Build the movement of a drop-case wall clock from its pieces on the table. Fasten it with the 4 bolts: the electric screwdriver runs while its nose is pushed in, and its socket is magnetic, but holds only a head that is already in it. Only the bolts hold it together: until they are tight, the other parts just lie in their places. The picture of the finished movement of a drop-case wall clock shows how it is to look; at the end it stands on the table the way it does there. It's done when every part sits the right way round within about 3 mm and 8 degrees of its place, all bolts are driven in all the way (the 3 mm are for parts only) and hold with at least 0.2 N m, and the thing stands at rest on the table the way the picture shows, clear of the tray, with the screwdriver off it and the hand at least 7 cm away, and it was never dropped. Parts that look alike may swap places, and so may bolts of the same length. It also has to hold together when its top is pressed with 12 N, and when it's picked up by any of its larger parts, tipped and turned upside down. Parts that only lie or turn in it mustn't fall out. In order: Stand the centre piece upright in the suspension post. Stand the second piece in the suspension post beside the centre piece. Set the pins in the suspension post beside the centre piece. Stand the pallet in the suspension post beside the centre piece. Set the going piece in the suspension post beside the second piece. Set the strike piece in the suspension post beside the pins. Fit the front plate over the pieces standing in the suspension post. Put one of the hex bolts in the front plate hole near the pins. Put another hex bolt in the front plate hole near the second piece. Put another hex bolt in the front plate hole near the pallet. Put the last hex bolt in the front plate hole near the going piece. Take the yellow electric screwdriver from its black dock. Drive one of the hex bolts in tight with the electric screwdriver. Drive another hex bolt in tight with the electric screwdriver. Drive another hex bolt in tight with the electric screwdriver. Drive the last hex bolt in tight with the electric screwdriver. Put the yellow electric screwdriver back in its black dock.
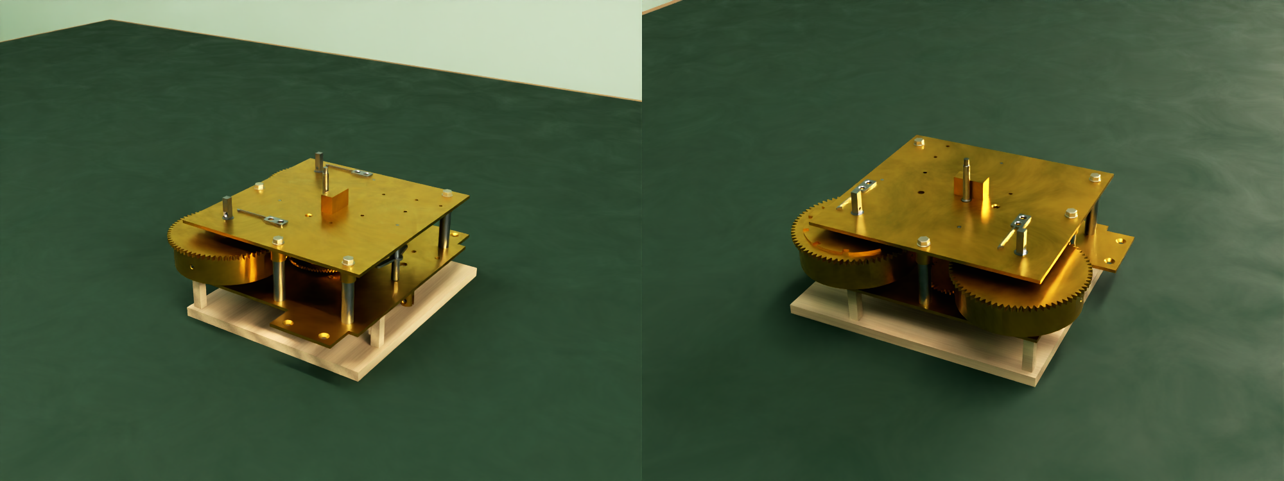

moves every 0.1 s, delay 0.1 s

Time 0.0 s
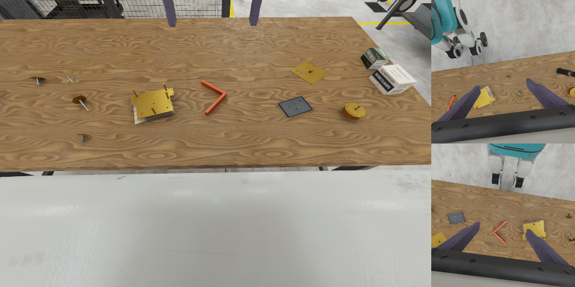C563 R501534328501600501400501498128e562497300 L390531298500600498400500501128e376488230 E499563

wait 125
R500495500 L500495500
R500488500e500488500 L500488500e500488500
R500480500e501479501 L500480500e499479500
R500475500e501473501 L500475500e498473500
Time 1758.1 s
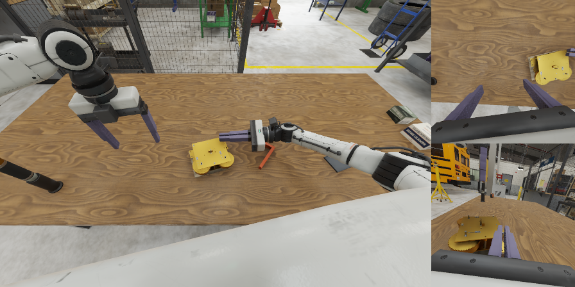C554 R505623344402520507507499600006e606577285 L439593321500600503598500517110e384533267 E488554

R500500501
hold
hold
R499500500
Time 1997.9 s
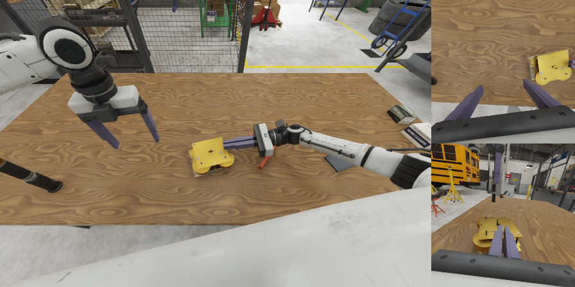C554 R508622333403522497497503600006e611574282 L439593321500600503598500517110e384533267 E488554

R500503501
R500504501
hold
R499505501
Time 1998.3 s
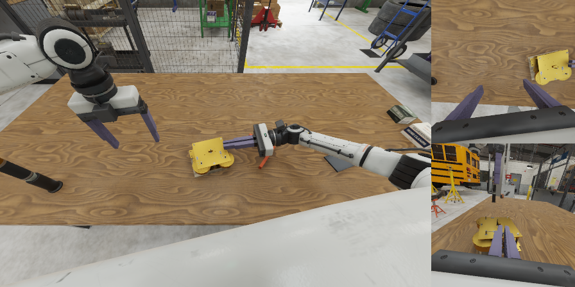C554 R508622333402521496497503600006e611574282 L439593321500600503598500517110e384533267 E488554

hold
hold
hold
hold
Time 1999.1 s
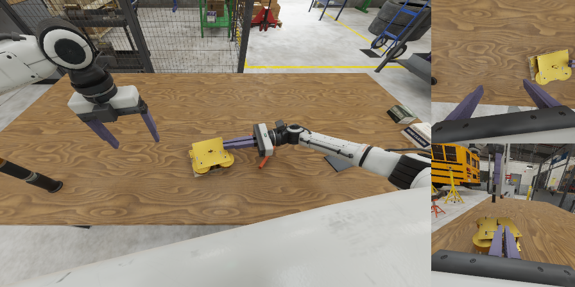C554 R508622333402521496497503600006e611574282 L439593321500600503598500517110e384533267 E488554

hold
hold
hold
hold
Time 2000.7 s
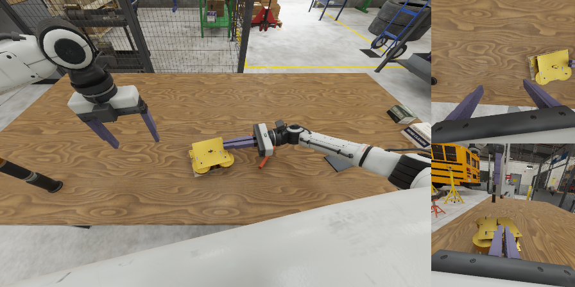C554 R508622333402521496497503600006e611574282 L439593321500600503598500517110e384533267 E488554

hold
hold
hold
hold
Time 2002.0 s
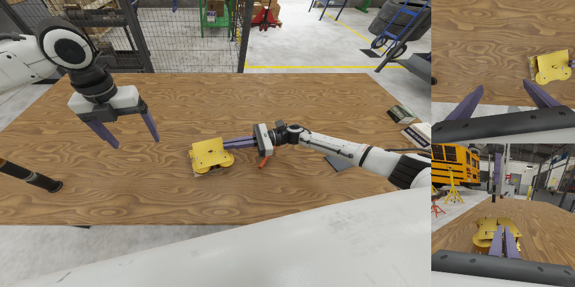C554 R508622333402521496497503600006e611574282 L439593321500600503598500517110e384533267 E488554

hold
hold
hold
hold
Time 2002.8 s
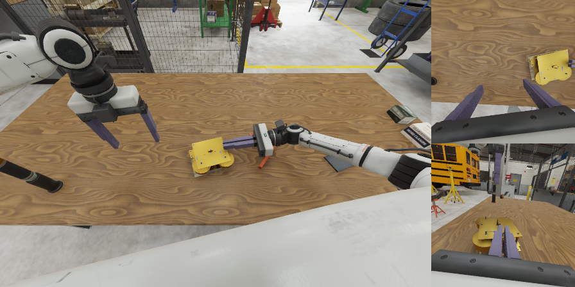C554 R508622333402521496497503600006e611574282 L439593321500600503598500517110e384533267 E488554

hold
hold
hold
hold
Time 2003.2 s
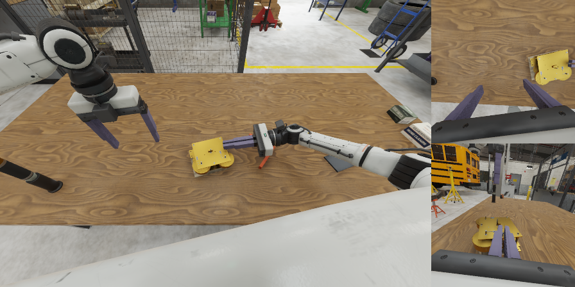C554 R508622333402521496497503600006e611574282 L439593321500600503598500517110e384533267 E488554

hold
hold
R500505500500500499500
hold
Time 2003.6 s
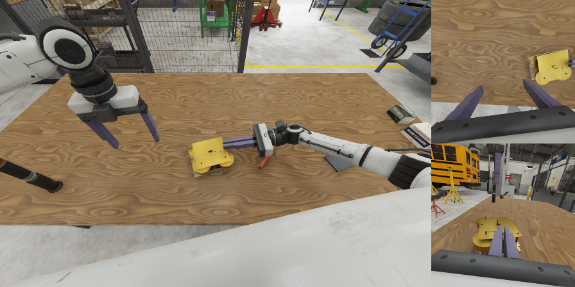C554 R508622333402521496497503600006e611574282 L439593321500600503598500517110e384533267 E488554

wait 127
R500504500
R500502500
R500501500
R500500501
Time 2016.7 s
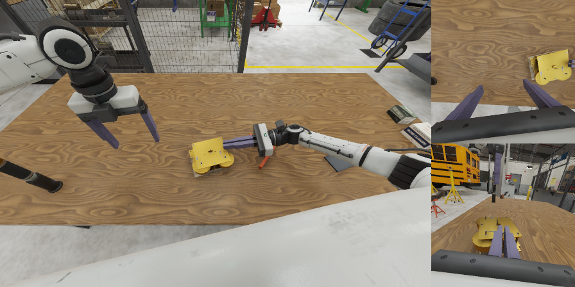C554 R508622333402521496497503600006e611574282 L439593321500600503598500517110e384533267 E488554

hold
R500500502
R500501501
hold
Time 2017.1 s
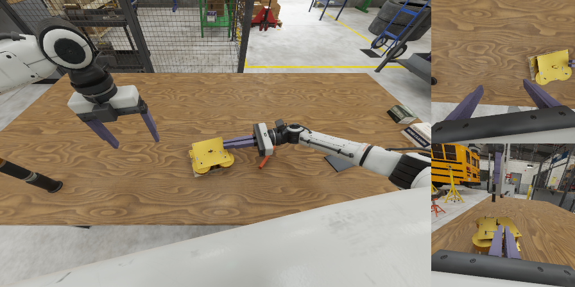C554 R508622334403522496497503600006e611574282 L439593321500600503598500517110e384533267 E488554

R501502500
R501503499
hold
R501504499
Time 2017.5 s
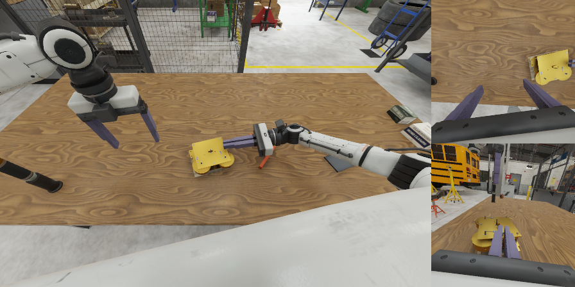C554 R508622334402521496497503600006e611574282 L439593321500600503598500517110e385533267 E488554

R501505499
hold
hold
hold
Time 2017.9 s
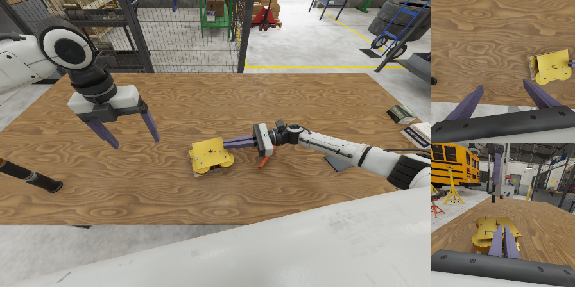C554 R508622334402521496497503600006e611575282 L439593321500600503598500517110e384533267 E488554

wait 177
R501503500
R501502499
R500502499
R500502498
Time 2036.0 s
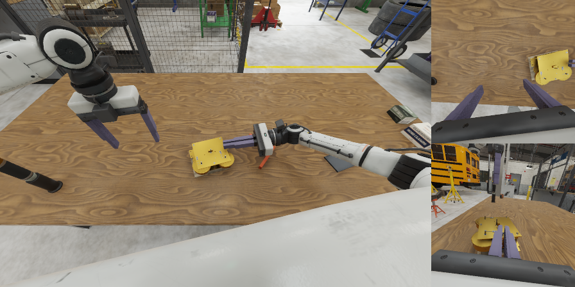C554 R508622334402521496497503600006e611574282 L439593321500600503598500517110e384533267 E488554

hold
hold
hold
R501501499
hold
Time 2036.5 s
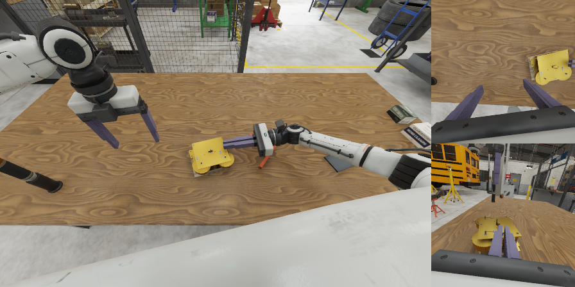C554 R508622334402522497497503600006e611574282 L439593321500600503598500517110e384533267 E488554

R500501500
hold
R499501501
hold
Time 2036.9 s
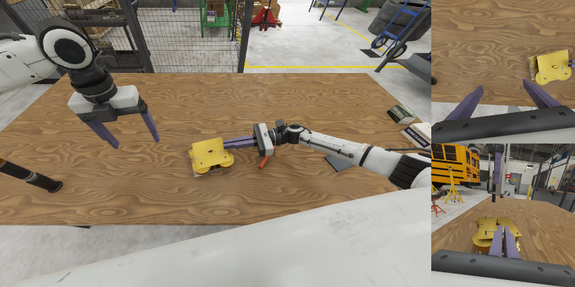C554 R508622333402522496497503600006e611574282 L439593321500600503598500517110e384533267 E488554

R499501500
hold
R500502499
hold
R501503499
hold
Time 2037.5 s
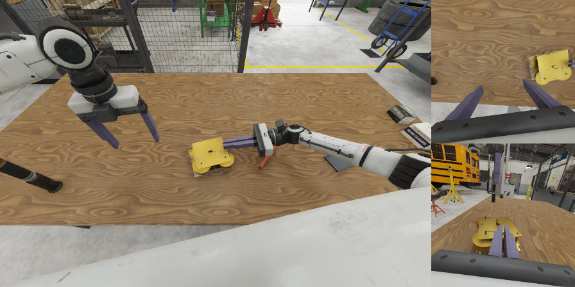C554 R508622333402521496497503600006e611574282 L439593321500600503598500517110e384533267 E488554

R501504499
hold
hold
hold
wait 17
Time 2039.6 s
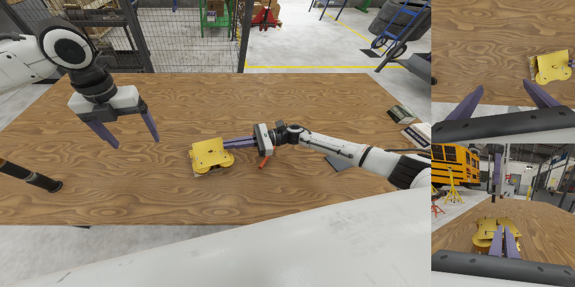C554 R508622333402521496497503600006e611575282 L439593321500600503598500517110e384533267 E488554

hold
hold
hold
hold
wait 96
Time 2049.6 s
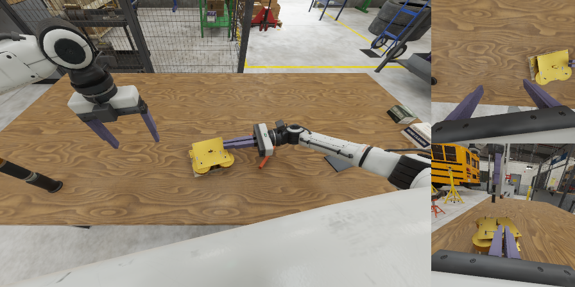C554 R508622333402521496497503600006e611575282 L439593321500600503598500517110e384533267 E488554

hold
hold
hold
hold
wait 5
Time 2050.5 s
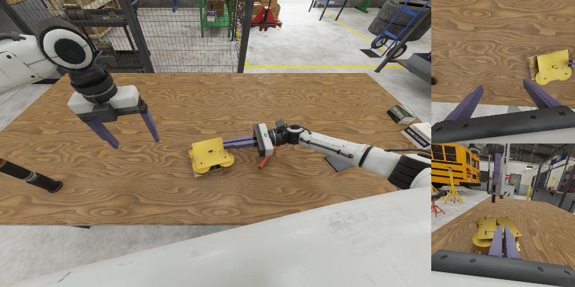C554 R508622333402521496497503600006e611575282 L439593321500600503598500517110e384533267 E488554

hold
hold
hold
hold
hold
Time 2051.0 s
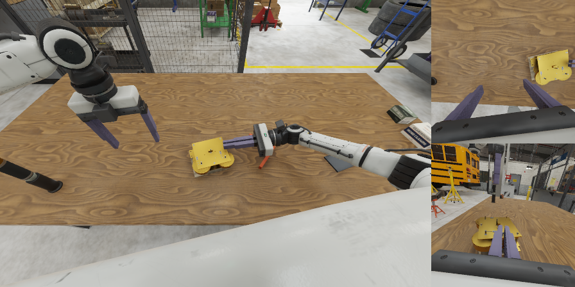C554 R508622333402521496497503600006e611575282 L439593321500600503598500517110e384533267 E488554

hold
hold
hold
hold
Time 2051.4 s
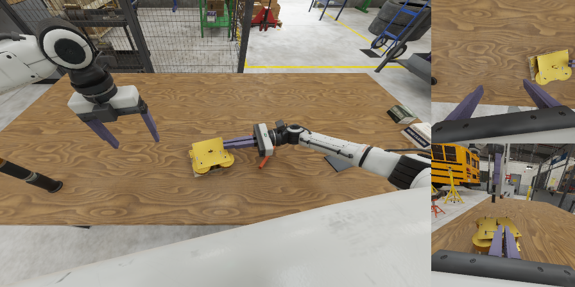C554 R508622333402521496497503600006e611575282 L439593321500600503598500517110e384533267 E488554

hold
hold
hold
hold
hold
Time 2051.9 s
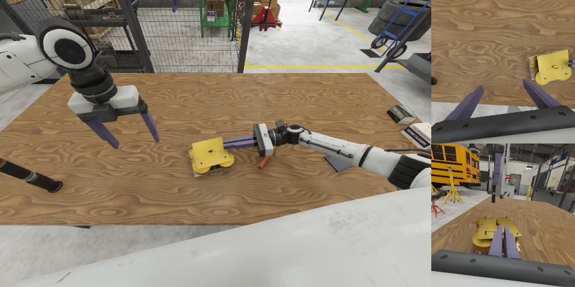C554 R508622333402521496497503600006e611575282 L439593321500600503598500517110e384533267 E488554

hold
hold
hold
hold
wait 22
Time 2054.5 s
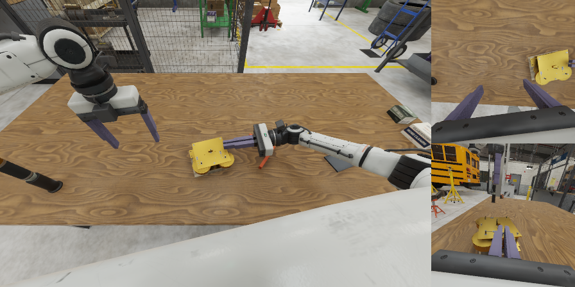C554 R508622333402521496497503600006e611575282 L439593321500600503598500517110e384533267 E488554

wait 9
R501503499
R501501499
hold
R500501500
R499501500
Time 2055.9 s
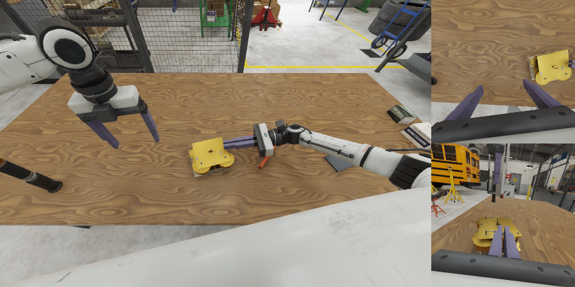C554 R508622333402522496497503600006e611574282 L439593321500600503598500517110e384533267 E488554

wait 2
R500501500
hold
R501501500
hold
R500501501
hold
R499501501
hold
R499502501e499497502
R499503500
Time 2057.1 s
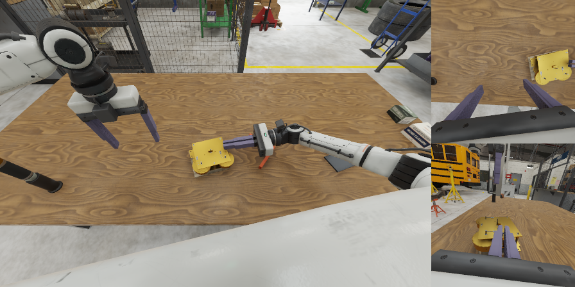C554 R508622333402522496497503600006e611574283 L439593321500600503598500517110e384533267 E488554

R499504500
R499505500
R500506500
hold
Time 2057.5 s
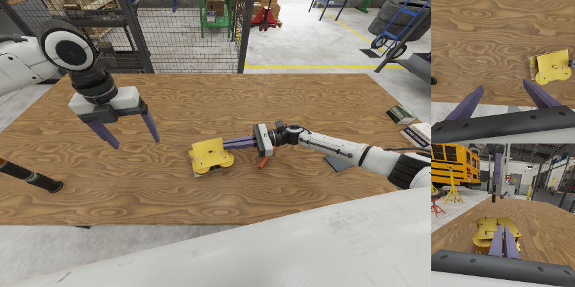C554 R508622333402521496496503600006e611574283 L439593321500600503598500517110e384533267 E488554

hold
hold
hold
hold
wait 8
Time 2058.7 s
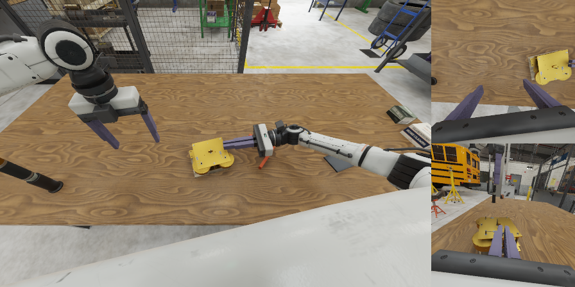C554 R508622333402521496497503600006e611574283 L439593321500600503598500517110e384533267 E488554

hold
hold
hold
hold
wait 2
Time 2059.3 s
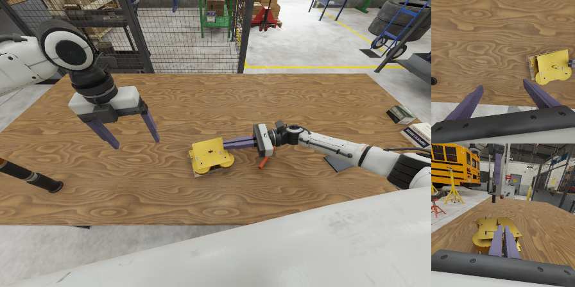C554 R508622333402521496497503600006e611574283 L439593321500600503598500517110e384533267 E488554

hold
hold
hold
hold
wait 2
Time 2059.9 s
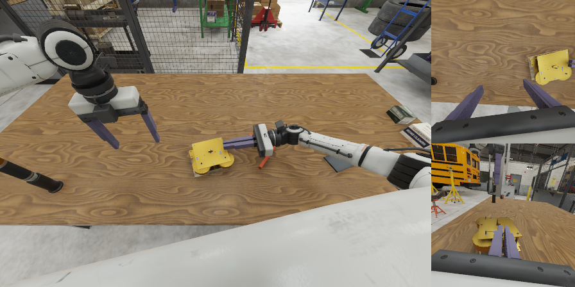C554 R508622333402521496497503600006e611574283 L439593321500600503598500517110e384533267 E488554

hold
hold
hold
hold
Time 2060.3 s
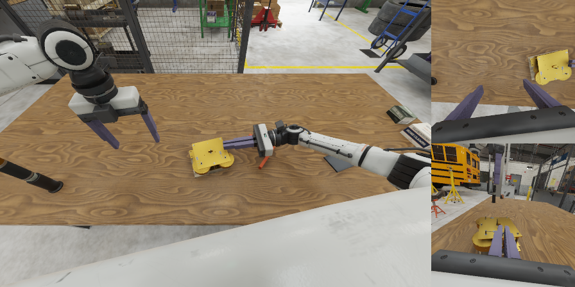C554 R508622333402521496497503600006e611574283 L439593321500600503598500517110e384533268 E488554

hold
hold
hold
hold
hold
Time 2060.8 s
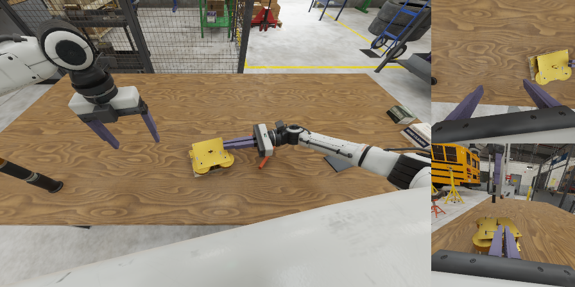C554 R508622333402521496497503600006e611574283 L439593321500600503598500517110e384533267 E488554

hold
hold
hold
hold
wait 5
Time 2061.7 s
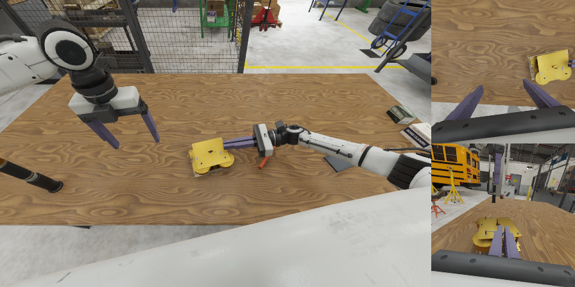C554 R508622333402521496497503600006e611574283 L439593321500600503598500517110e384533267 E488554

hold
hold
hold
hold
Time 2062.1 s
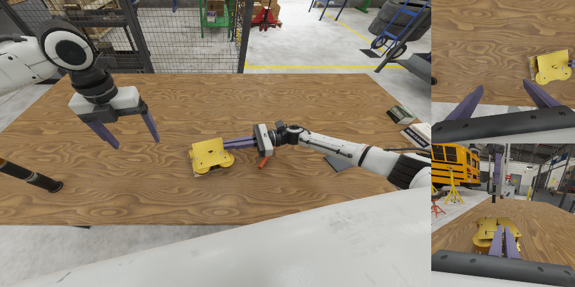C554 R508622333402521496497503600006e611574283 L439593321500600503598500517110e384533267 E488554

hold
hold
hold
hold
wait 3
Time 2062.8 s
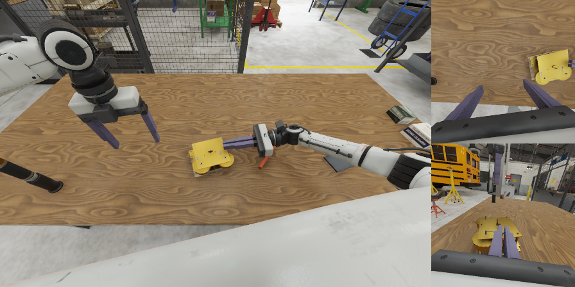C554 R508622333402521496497503600006e611574283 L439593321500600503598500517110e384533267 E488554

hold
hold
hold
hold
hold
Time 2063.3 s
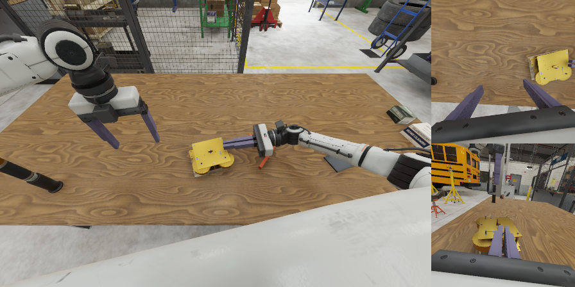C554 R508622333402521496497503600006e611574283 L439593321500600503598500517110e384533267 E488554

hold
hold
hold
hold
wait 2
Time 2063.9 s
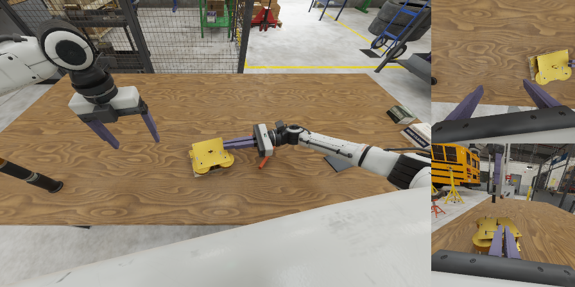C554 R508622333402521496497503600006e611574283 L439593321500600503598500517110e384533267 E488554

hold
hold
hold
hold
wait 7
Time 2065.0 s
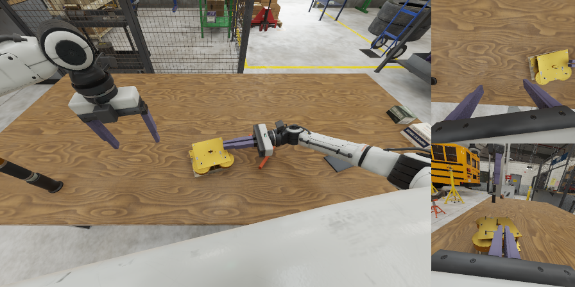C554 R508622333402521496497503600006e611574283 L439593321500600503598500517110e384533267 E488554

hold
hold
hold
hold
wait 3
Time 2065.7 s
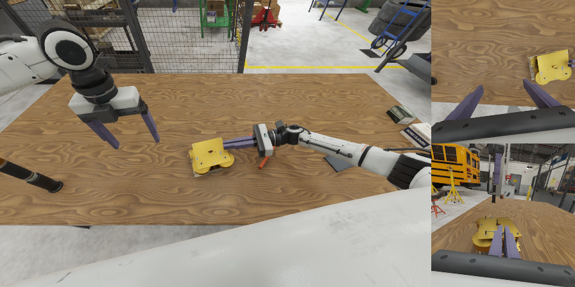C554 R508622333402521496497503600006e611574283 L439593321500600503598500517110e384533267 E488554

hold
hold
hold
hold
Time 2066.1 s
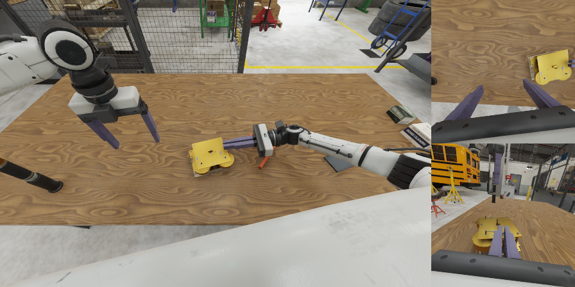C554 R508622333402521496497503600006e611574283 L439593321500600503598500517110e384533267 E488554

hold
hold
hold
hold
hold
